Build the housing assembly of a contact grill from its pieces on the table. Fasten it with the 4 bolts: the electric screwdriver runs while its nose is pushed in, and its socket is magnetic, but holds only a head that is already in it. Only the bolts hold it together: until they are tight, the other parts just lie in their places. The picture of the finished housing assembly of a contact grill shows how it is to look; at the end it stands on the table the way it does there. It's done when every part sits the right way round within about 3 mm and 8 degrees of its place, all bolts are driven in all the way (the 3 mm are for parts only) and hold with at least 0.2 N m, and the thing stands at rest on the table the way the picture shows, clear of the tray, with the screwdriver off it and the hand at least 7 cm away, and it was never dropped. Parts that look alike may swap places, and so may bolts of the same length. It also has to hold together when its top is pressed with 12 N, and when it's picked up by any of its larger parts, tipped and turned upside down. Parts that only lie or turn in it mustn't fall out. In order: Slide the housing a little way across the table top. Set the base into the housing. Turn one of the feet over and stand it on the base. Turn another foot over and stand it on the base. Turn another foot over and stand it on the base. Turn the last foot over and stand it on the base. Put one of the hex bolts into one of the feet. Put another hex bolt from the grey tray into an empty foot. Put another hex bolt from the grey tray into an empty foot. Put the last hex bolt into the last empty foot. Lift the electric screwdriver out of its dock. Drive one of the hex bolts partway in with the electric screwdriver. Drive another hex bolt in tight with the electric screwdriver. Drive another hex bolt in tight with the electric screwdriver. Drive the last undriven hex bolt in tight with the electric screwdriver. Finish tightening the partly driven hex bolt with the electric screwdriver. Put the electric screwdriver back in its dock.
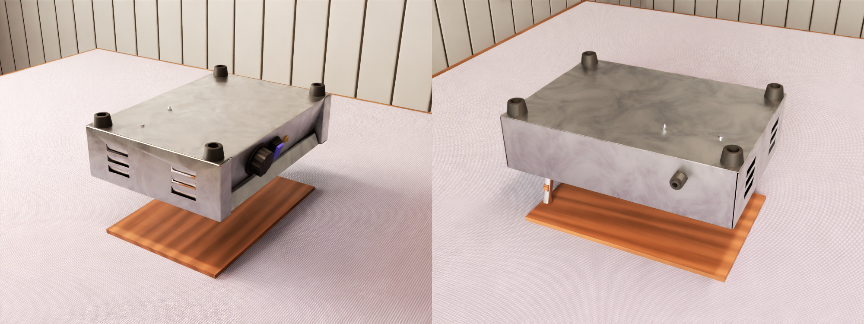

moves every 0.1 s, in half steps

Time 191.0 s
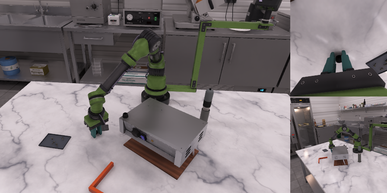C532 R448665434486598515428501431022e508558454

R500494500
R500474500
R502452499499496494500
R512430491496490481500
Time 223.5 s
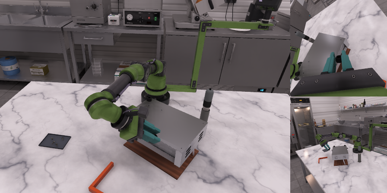C532 R517614377577561519499531405021e498586440

R597484481480486438500
R582490492480488438500
R565500503480490438500
R549512511479492440500
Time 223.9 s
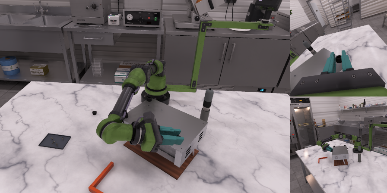C532 R534613376595522520519510402021e499588439

R530522513484496455500
R516530510490498473500
R509522506
R501508502499498498500
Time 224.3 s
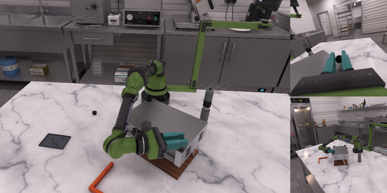C532 R537617378598506521521500402021e497590439

hold
hold
hold
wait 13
R500508500
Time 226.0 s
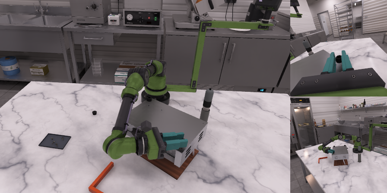C532 R537617378597506522522500402021e497591438

R500518500500500498500
R500522498
R500518498
R502510500
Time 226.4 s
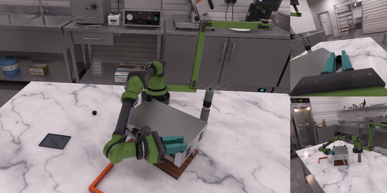C532 R537621378598505522522500402021e497594438

R500504500500500500514
R500504500500500502511
hold
R500498500500500500500
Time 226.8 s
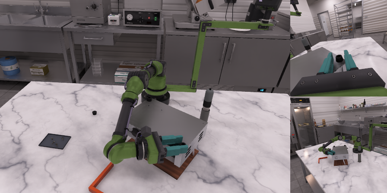C532 R537622378597506522522500402035e497594438

R500498500
hold
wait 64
R500496500
R500480502
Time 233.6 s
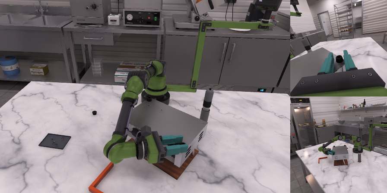C532 R537621378597506522522500402032e497594438

R496462507501500502500
R485454529505500513500
R474452551509502525500
R464454568513504534500
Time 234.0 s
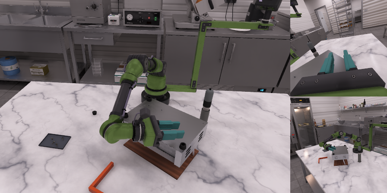C532 R533611386596517521520507402032e496579444

R456460576514502538500
R451464577513502540500
R451470577515504542507
R450474581516504545500
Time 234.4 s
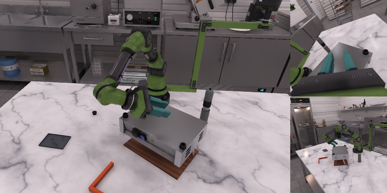C532 R523603403587544520511523403033e499557459

R448474584515506549500
R447478586515506553500
R447482586516508557500
R441488585515510559500
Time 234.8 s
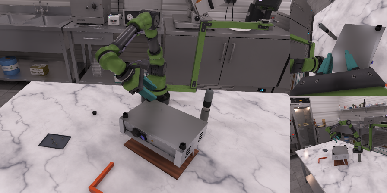C532 R511599422565573522493534406039e507543476

R437494586517512559500
R433502585517514561500
R431512585517514561500
R428524582517518559500
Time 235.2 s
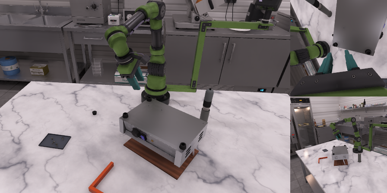C532 R496600441530592526466536413039e514536492

R425534575517520557500
R425542569516522553500
R426550561516522547500
R426556553515522540500
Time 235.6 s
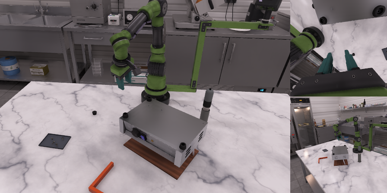C532 R480610455500594535440528425039e517535500

R426562546514520538500
R427566541513518534500
R428566535512518529500
R431568531510518527500
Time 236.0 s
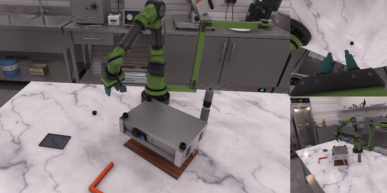C532 R464625464483587545424518438039e514536494

R434568530509518525500
R432568529509516523500
R432568529509514523500
R436566526508514520500
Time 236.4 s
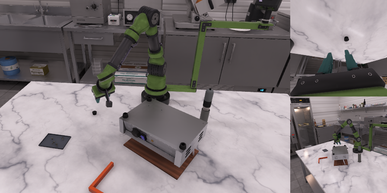C532 R449640471475580554415508449039e507541481

R442564521508514518500
R449562517507510516500
R460558513505508513500
R473552508
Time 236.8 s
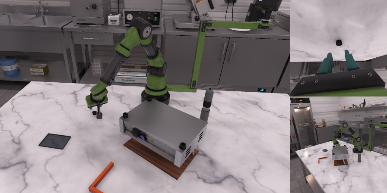C532 R439653475471574560410501456039e499550468

R485542505501502504500
R496524501
hold
hold
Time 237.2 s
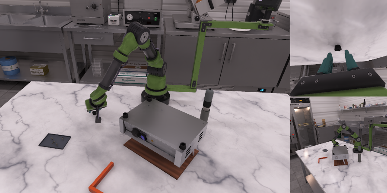C532 R438658475471574561410500456039e496554464

hold
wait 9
R498506500
R498520500
R500526500
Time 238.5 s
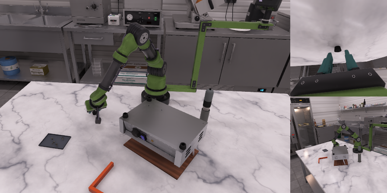C532 R437660475471574561410500456039e496555463

R500524502
R500516502
hold
hold
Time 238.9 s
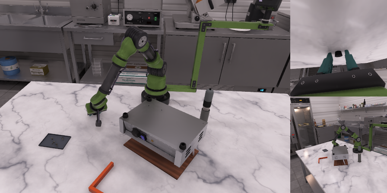C532 R437663475471574561410500456039e494557461

R500500500500500500477
hold
hold
hold
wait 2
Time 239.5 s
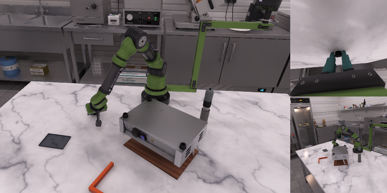C532 R437663475471574561410500456022e494557461

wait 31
R500498498
R501482496497500497500
R503466488489498493500
R506454473475496482500
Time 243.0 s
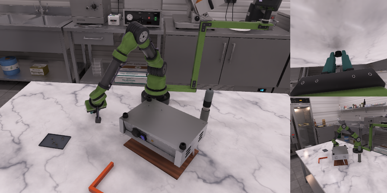C532 R438658473473579555411501455022e495554464

R510446457463492473500
R510450447454490467500
R512460441449490464500
R512472439447490463500
